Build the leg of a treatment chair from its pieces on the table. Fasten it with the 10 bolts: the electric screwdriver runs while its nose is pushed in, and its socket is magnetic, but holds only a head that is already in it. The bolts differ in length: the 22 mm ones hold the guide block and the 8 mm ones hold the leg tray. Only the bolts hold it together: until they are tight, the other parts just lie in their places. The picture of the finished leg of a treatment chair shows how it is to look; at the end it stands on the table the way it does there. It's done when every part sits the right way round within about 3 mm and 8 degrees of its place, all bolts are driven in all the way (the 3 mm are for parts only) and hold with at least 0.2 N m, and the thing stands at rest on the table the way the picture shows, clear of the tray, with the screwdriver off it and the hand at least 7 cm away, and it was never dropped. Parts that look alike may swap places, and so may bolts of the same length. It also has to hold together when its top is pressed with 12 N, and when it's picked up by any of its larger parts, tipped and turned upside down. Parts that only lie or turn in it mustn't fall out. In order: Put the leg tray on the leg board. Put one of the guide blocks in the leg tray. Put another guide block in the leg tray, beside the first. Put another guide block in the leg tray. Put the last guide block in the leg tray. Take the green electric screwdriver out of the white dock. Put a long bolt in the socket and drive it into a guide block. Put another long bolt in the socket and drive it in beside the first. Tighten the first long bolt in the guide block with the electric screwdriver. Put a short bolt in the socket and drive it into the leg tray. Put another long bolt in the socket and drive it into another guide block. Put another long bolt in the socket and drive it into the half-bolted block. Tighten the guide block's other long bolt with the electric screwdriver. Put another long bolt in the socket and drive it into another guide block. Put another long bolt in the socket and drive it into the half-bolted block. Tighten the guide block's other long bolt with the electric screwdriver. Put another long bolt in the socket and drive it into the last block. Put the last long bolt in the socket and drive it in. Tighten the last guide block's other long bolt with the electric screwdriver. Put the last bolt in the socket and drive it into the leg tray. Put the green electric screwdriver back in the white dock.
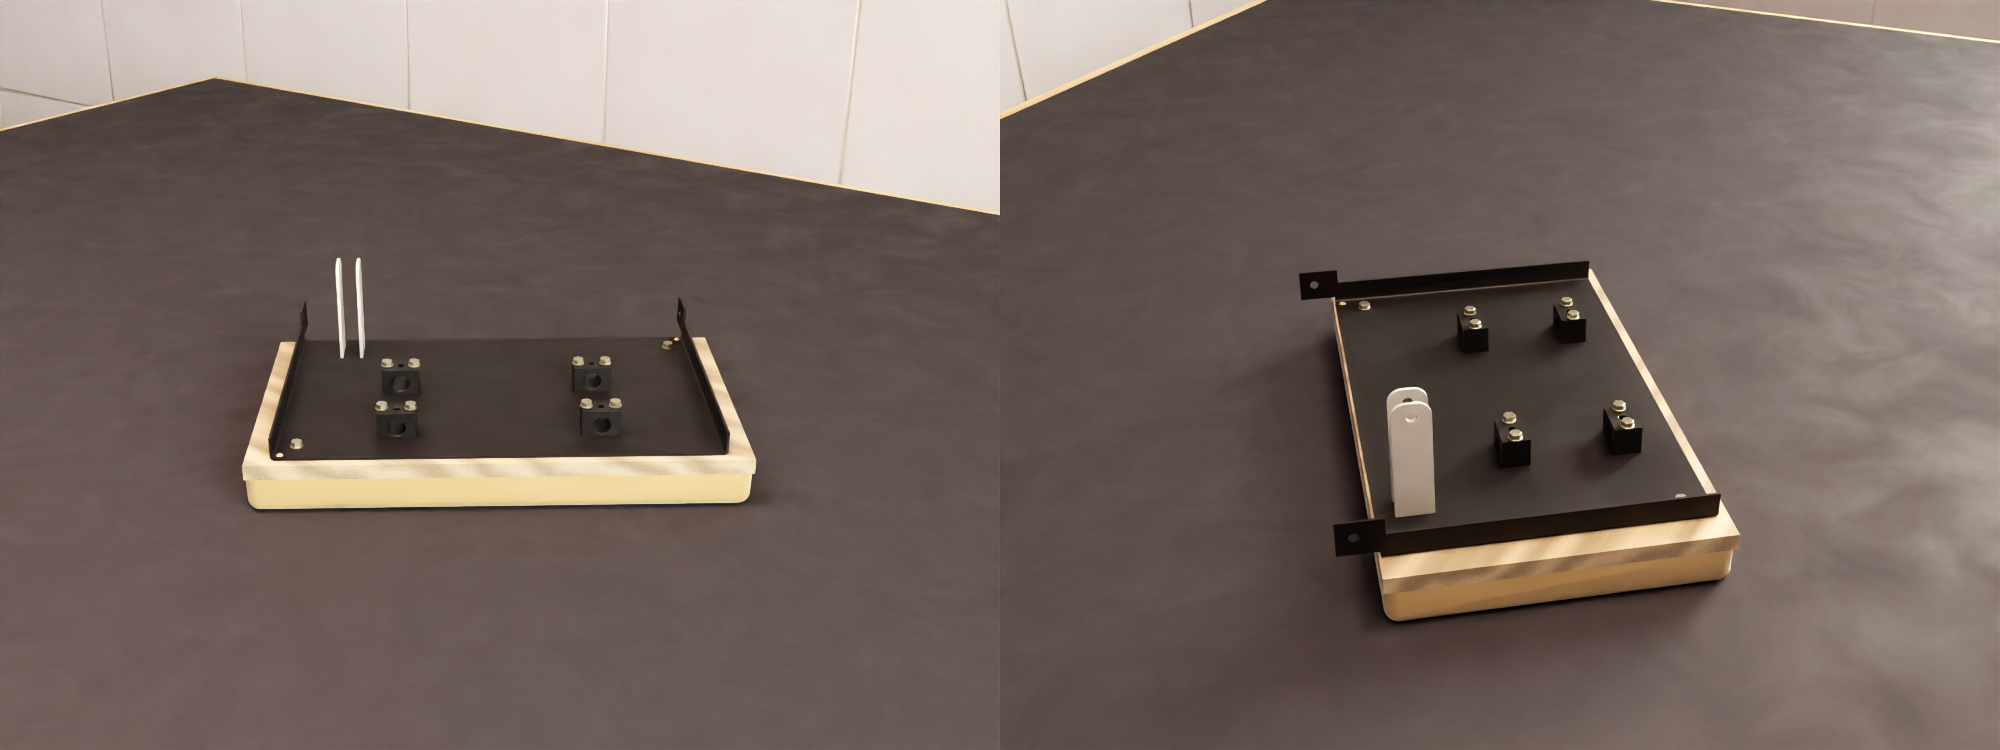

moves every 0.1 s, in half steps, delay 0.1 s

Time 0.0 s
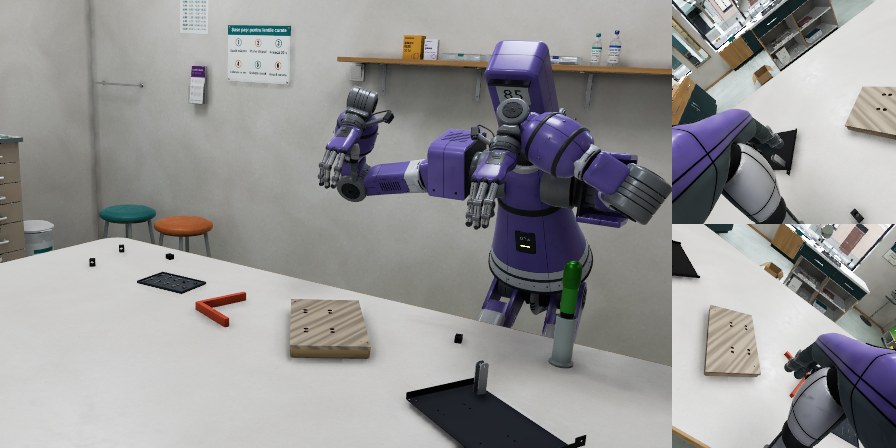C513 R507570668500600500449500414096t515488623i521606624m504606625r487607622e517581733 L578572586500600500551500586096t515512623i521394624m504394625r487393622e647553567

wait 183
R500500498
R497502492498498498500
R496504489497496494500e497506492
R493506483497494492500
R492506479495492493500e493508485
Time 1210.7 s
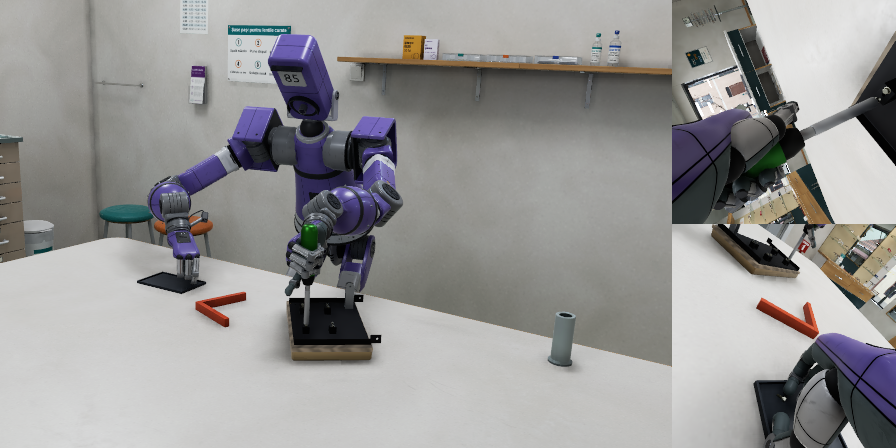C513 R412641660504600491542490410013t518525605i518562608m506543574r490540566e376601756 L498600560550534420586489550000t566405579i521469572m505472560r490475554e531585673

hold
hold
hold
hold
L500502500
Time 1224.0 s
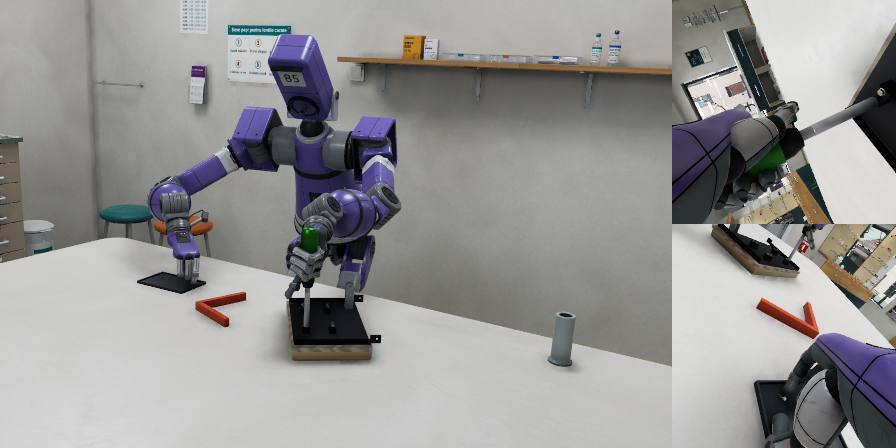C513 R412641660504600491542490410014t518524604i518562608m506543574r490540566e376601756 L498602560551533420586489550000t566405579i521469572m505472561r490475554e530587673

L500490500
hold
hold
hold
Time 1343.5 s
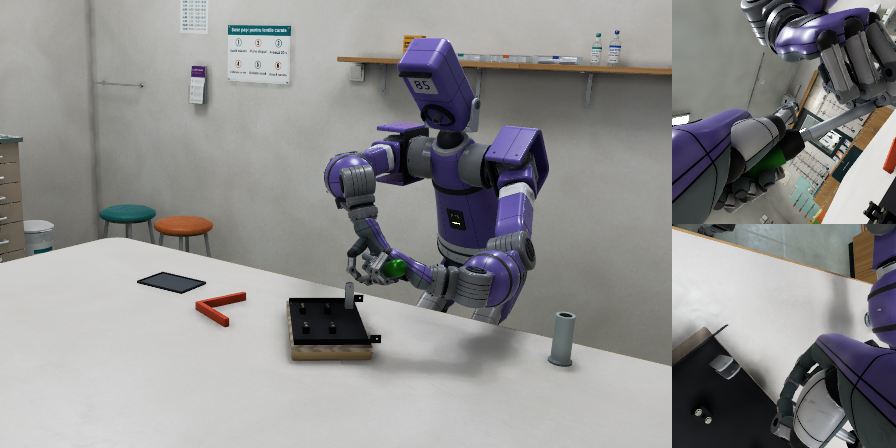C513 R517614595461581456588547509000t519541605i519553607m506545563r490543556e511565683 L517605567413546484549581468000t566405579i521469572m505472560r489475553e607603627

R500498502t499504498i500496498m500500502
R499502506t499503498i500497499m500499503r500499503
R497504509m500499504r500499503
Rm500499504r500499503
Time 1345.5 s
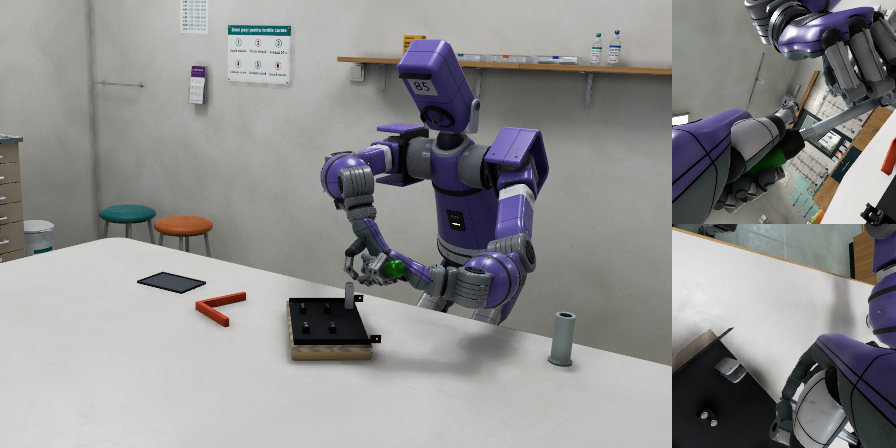C513 R517614597461580455588547509003t518534606i518561607m506544570r490541563e508566685 L516606568413546484549581468000t566405579i521469572m505472560r489475554e607604627

Rm500500502r500500502
Ri500499500m500500502r500500502
R499500504m500500502
R499496508m500500502
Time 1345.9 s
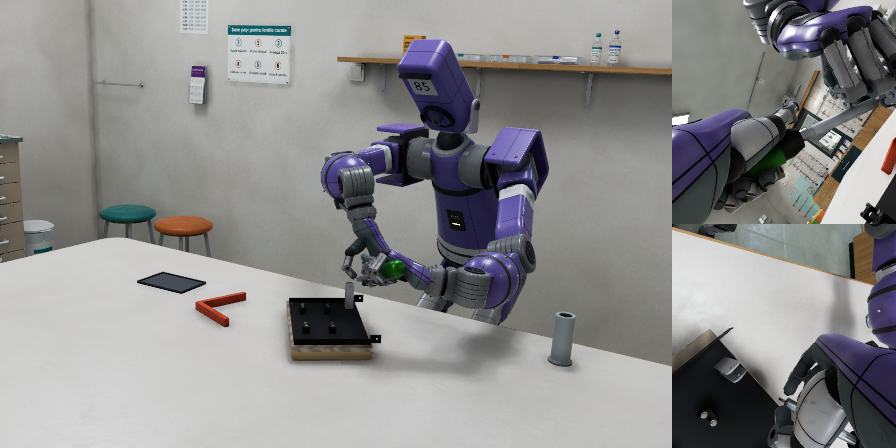C513 R517614597461580455588547509006t518532606i518563608m506543573r490540566e507566685 L516606568413546484549581468000t566405579i521469572m505472560r489475554e607604627

R502492512
R506488511
R508488509
R505490505
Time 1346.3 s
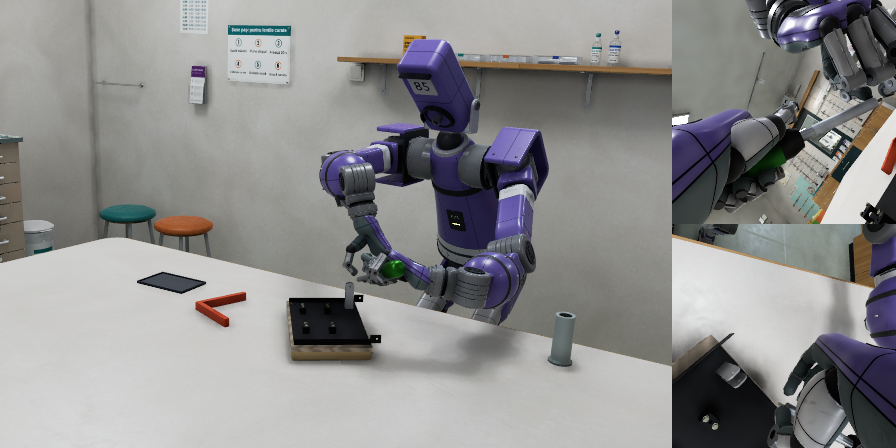C513 R517612599461580455588547509006t518532606i518563608m507543574r490540566e505566687 L516606568413546484549581468000t566405579i521469572m505472560r489475554e607604627

R502496502
hold
hold
hold
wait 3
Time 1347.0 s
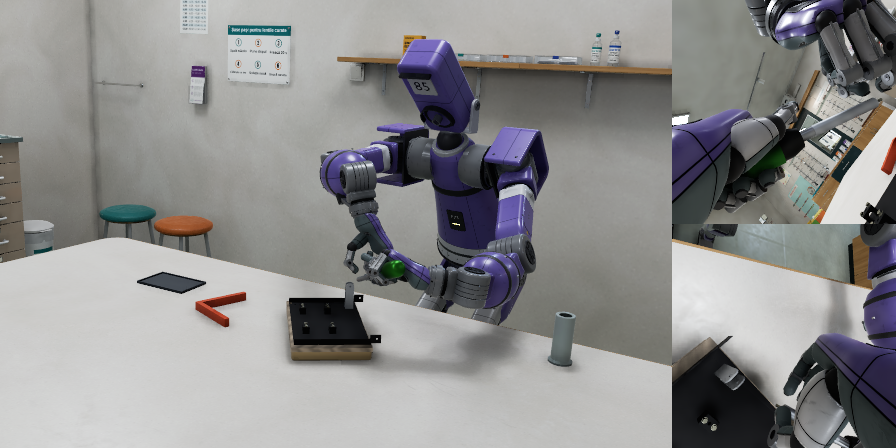C513 R518612600461580455588547509006t518532606i518563608m507543574r490540566e505565687 L516606568413546484549581468000t566405579i521469572m505472560r489475554e607604627

hold
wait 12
R500498502t500502500i501497500
R498492502t500505500i501495500 L501496496
R497480507500504500500t500499501i500500499 L503490493
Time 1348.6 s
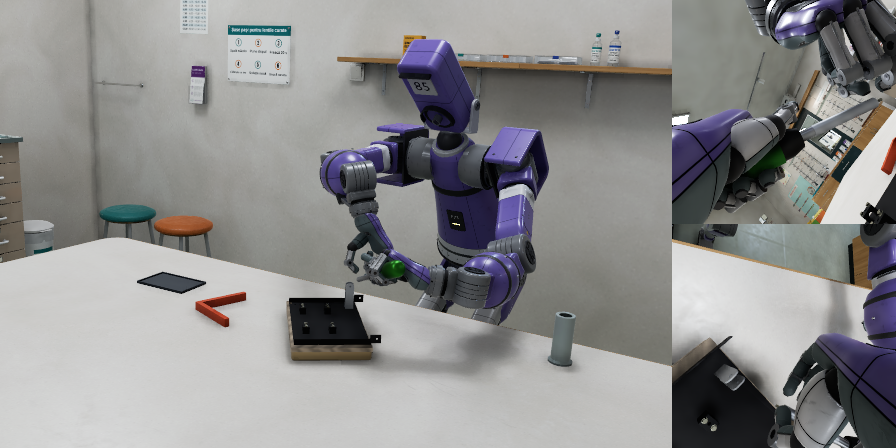C513 R517611600461580455588547509003t518534606i518560608m507543574r490540566e504565687 L516606568413546484549581468000t566405579i521469572m505472560r489475554e607604627

R491458516504514497500t500498500e486472511 L502470489495500497500
R483438529505524493500i499503500 L497450492489500494500
R466428550508538488500 L482426503476500490500
R453434567510548486500 L465416520465498484500
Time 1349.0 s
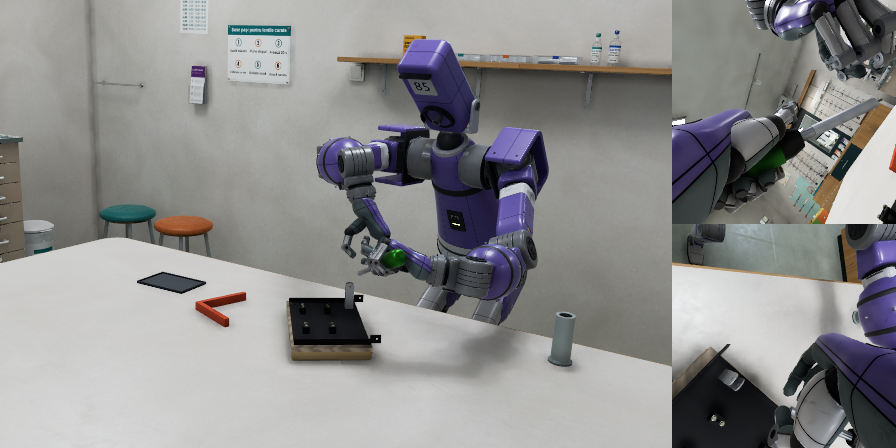C513 R514601606458584464590543496006t518532606i518562608m507543574r490540566e499559691 L515597566414548480552577462000t566405579i521469572m505472560r489475554e607600625

R442446577510554486500 L446420540454496479500
R442460579509556484500e438480565 L434438554447496477500e500476490
R441466583509556482500 L424462566445498477500
R438468588507554483500 L419480571445498475500
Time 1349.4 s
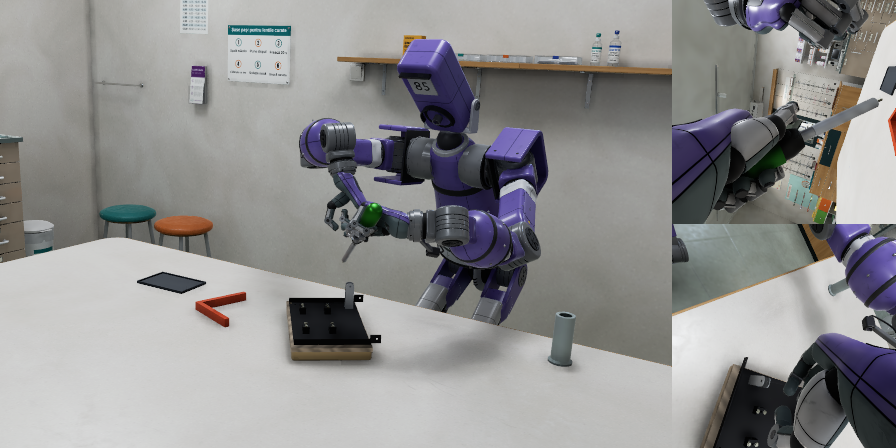C513 R502591623458590486586535463006t518532606i518562608m507543574r490540566e486555705 L503584576422549460562550440000t566405579i521469572m505472561r489475554e606595623

R436476588505552481500 L419502575449498476500
R434480588503554481500e447498594 L420512577450496478500
R436484590501554482500 L422528576454496477500
R438484590499554482500 L423540574456498479500
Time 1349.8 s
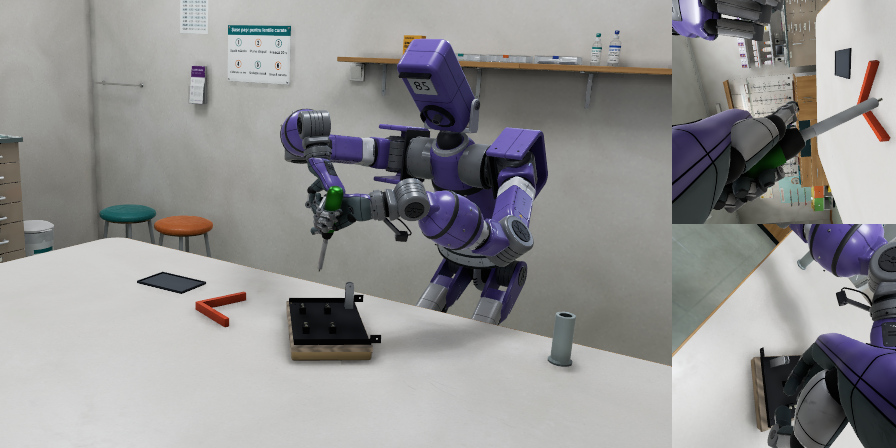C513 R490587642468595502570525433006t518532606i518562608m507543574r490540566e475555725 L486586590431543441569516430000t566405579i521469572m505472561r490475554e600593624

R437488592497552482500 L434550564462498482500
R433492595497554482500e475506614 L445560556469498485500
R433494593495552485500 L462556539480498489500
R435494592493552485500 L478548524488500492500
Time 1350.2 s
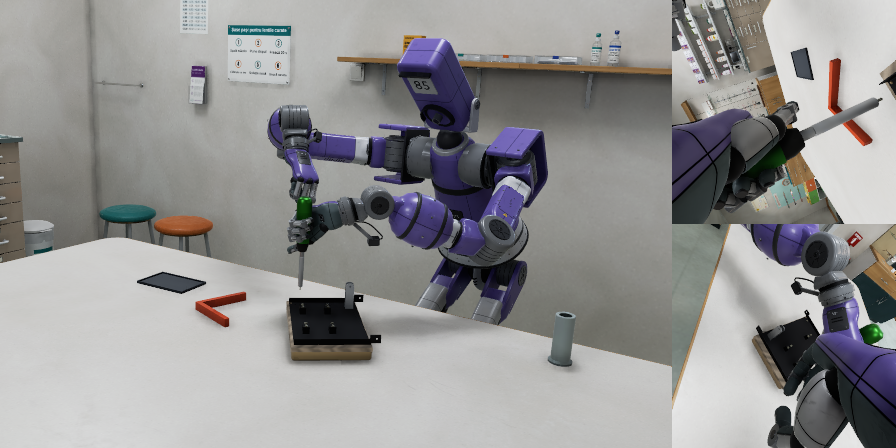C513 R477585661481598508543515411006t518532606i518562608m507543574r490540566e470557748 L475597601436534432571492430000t566405579i521469572m505472560r490475554e592595629

R435498594491552485500 L490534512
R437500594489552486500 L497516505
R439504594489554486500 L500506502
R441512591488552488500
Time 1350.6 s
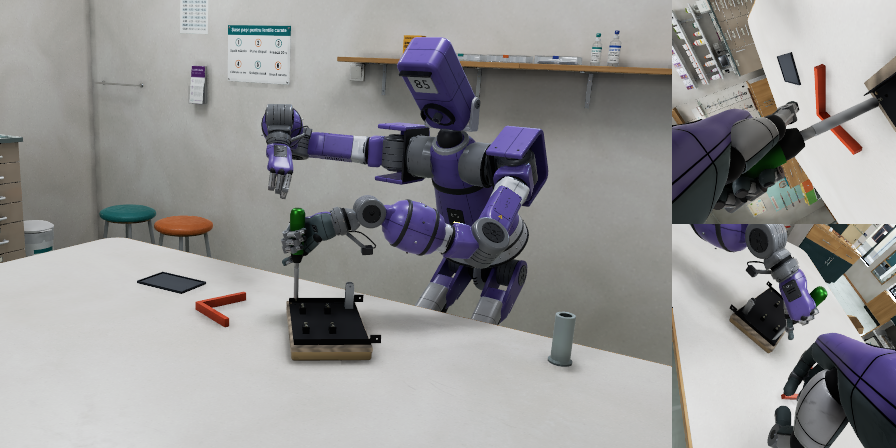C513 R464585681495600505507505400006t518532606i518562608m507543574r490540566e472559772 L474602603436534431570490430000t566405579i521469572m505472560r490475554e591597630

R450518574490542491500
R461522555493530495500
R475522533497516496500
R489516516498506498500
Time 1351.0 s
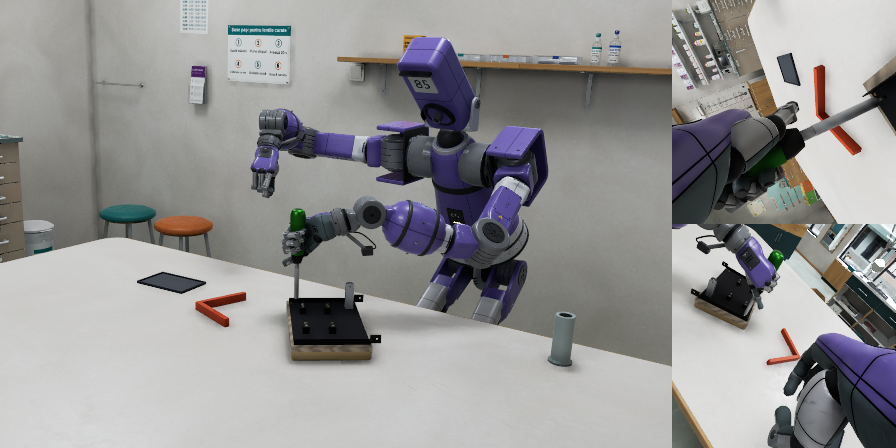C513 R456589693500600500484500401006t518532606i518562608m507543574r490540566e477560786 L474602603436534431570490430000t566405579i521469572m505472560r490475554e591597630

hold
R500502502
hold
hold
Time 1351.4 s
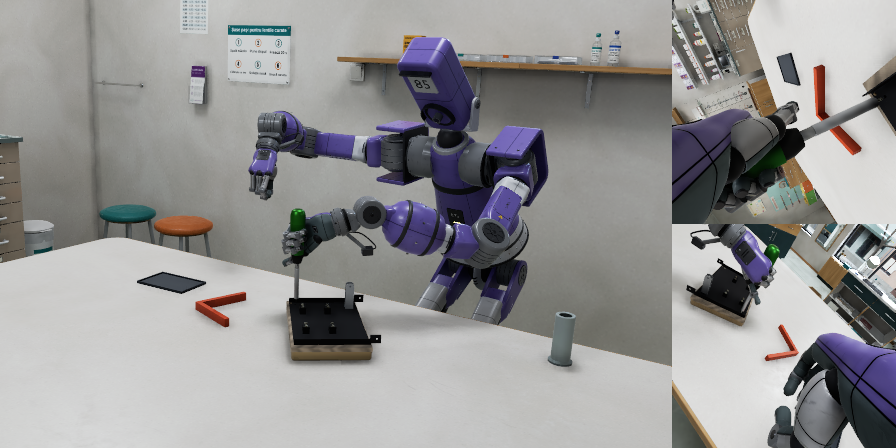C513 R456590694500600499484499401006t518532606i518562608m507543574r490540566e478561787 L474602603436534431570490430000t566405579i521469572m505472560r490475554e591597630

hold
hold
hold
hold
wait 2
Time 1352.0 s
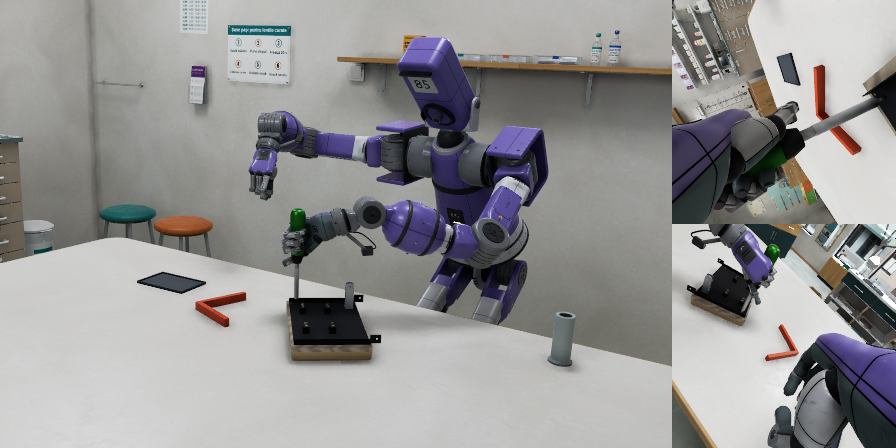C513 R456590694500600499484499401006t518532606i518562608m507543574r490540566e478561787 L474602603436534431570490430000t566405579i521469572m505472560r490475554e591597630

hold
hold
hold
hold
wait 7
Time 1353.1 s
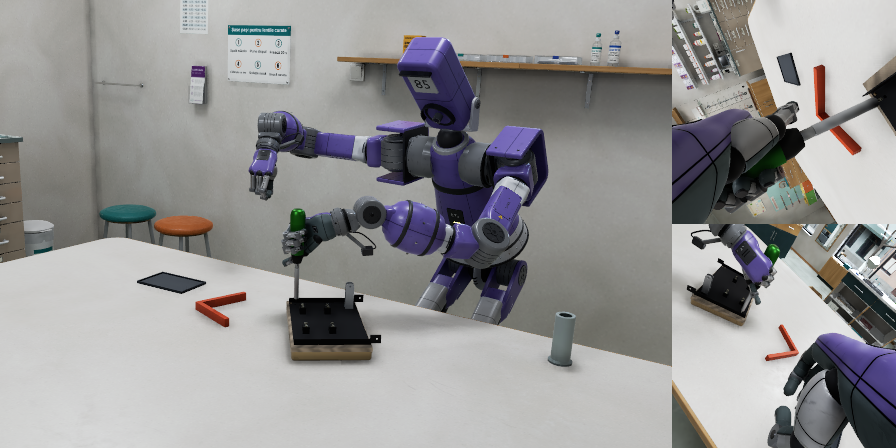C513 R456590694500600499484499401006t518532606i518562608m507543574r490540566e477561787 L474602603436534431570490430000t566405579i521469572m505472560r490475554e591597630

hold
hold
hold
hold
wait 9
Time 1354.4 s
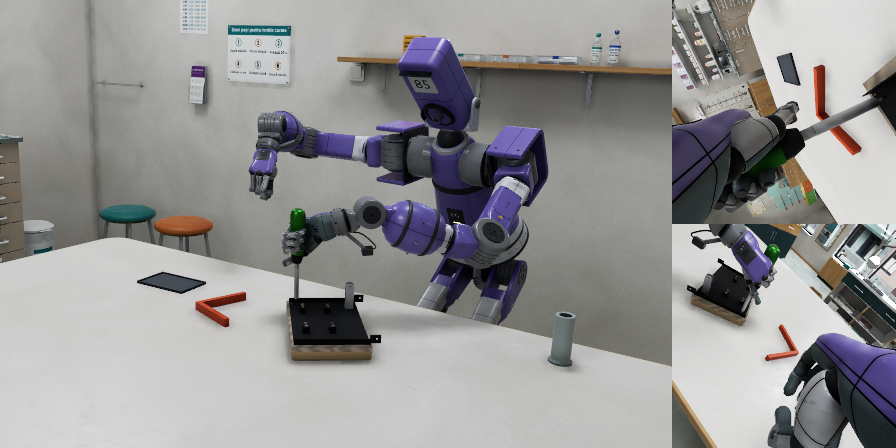C513 R456590694500600499484499401006t518532606i518562608m507543574r490540566e477561787 L474602603436534431570490430000t566405579i521469572m505472560r490475554e591597630

hold
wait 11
L500500500
L500502500
L498504502
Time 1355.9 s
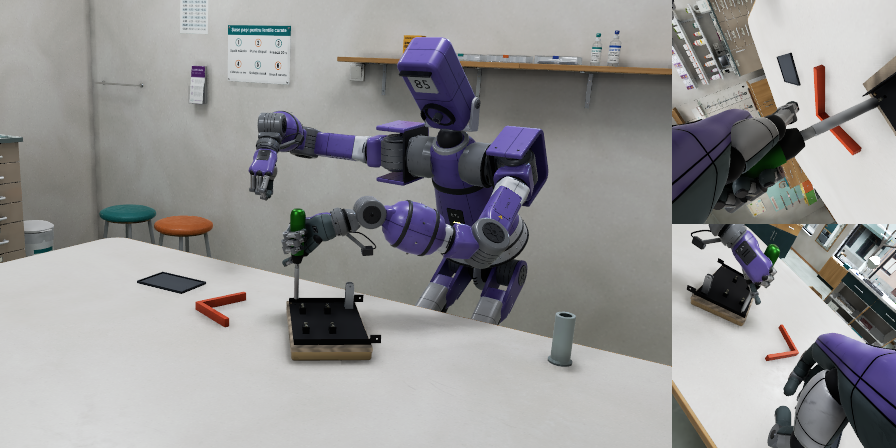C513 R456590694500600499484499401006t518532606i518562608m507543574r490540566e477561787 L474602603436534431570490430000t566405579i521469572m505472560r490475554e591597630

L498506502
L498508500
L500506500
L500504500
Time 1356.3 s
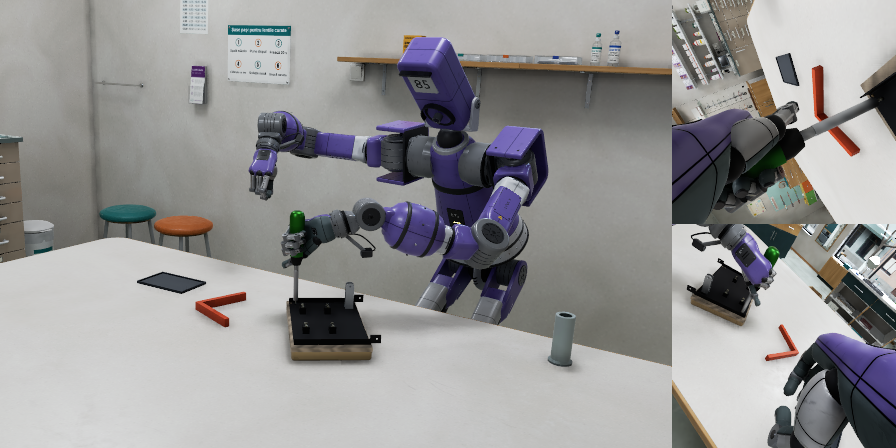C513 R456590694500600499484499401006t518532606i518562608m507543574r490540566e477561787 L473604603436534431570490430000t566405579i521469572m505472560r490475554e591598631

hold
hold
L500500502
L500500502500500500500
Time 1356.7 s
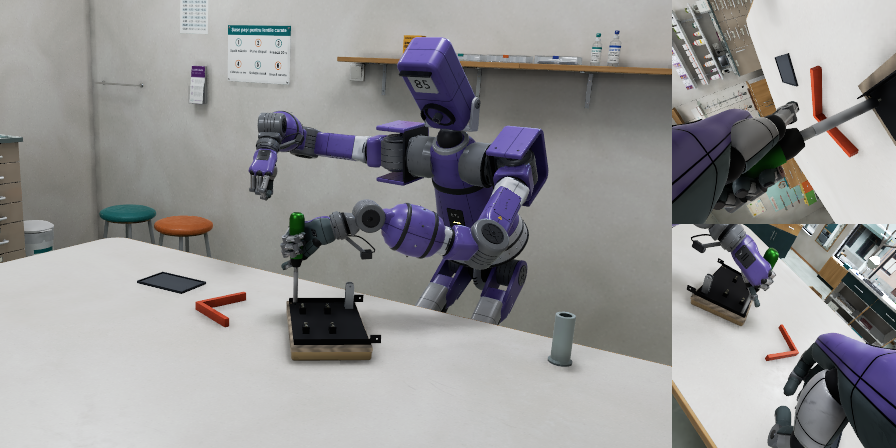C513 R456590694500600499484499401006t518532606i518562608m507543574r490540566e477561787 L473604603436534431570490430000t566405579i521469572m505472560r490475554e591598631

hold
hold
hold
hold
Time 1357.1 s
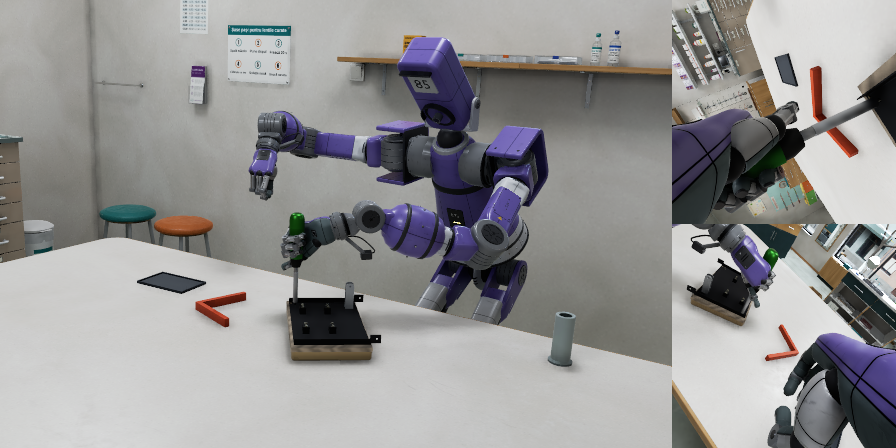C513 R456590694500600499484499401006t518532606i518562608m507543574r490540566e477561787 L473604603436534431570490430000t566405579i521469572m505472560r490475554e591598631

hold
hold
hold
L500498500
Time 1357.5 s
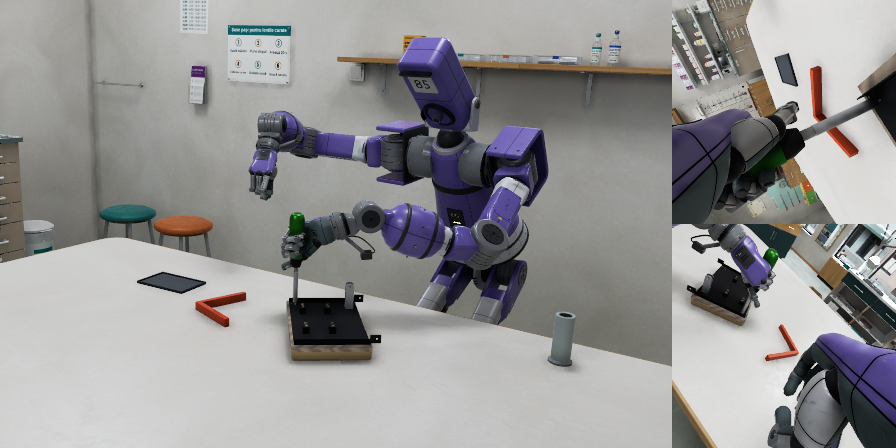C513 R456590694500600499484499401006t518532606i518562608m507543574r490540566e477561787 L473604603436534431570490430000t566405579i521469572m505472560r490475554e591598631

hold
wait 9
L500508500
L500518500
L500524500
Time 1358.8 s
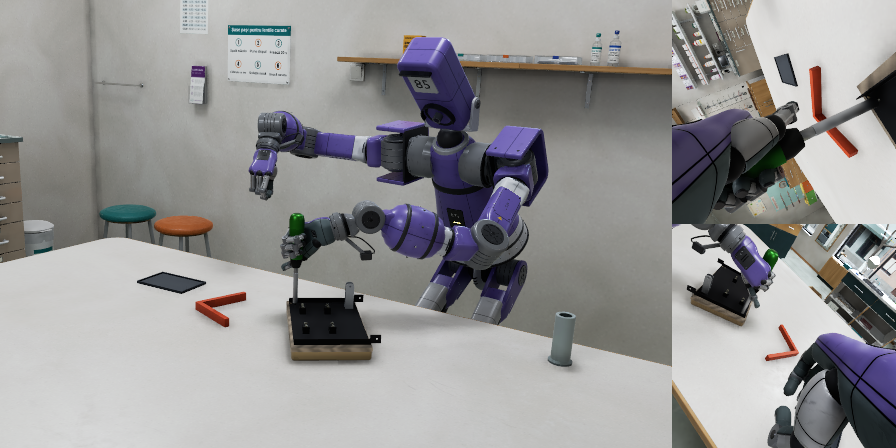C513 R456590694500600499484499401006t518532606i518562608m507543574r490540566e477561787 L473605603436534431570490430000t566405579i521469572m505472560r489475554e591598631

L500528500
L500522500
hold
L502518498
